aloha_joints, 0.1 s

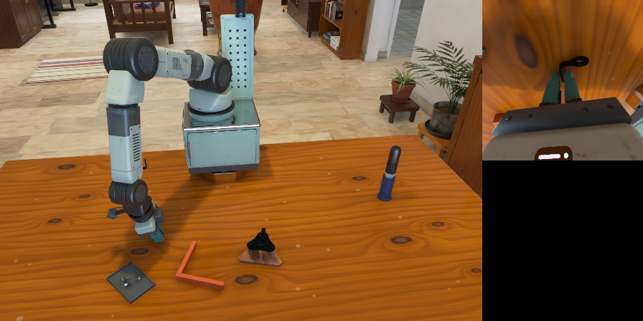R joints 34 61 7 102 -6 36 -115, 354 -212 19, -25 20 -95, -97 -5 25, 13. Camera 1198 -44 817, -83 8 -55, 10 99 -1
[0.600, 1.057, 0.123, 1.787, -0.105, 0.624, -2.016, 0.14]

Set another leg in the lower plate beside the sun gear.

[0.868, 1.197, 0.307, 1.581, 0.002, 0.941, -2.210, 0.14]
